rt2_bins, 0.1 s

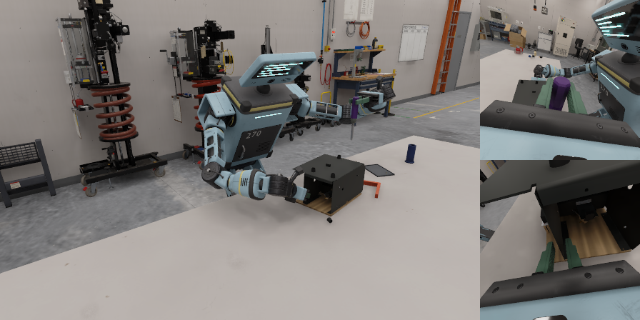R 556 -109 48, -19 85 -50, 98 21 0, 22. L 493 251 386, -9 -99 -8, -100 9 0, 27. Base. Camera 1352 -924 624, -79 50 -35, 54 84 -4

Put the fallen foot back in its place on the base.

0 132 116 128 126 128 124 190 128 128 128 128 128 128 254 128 128 128
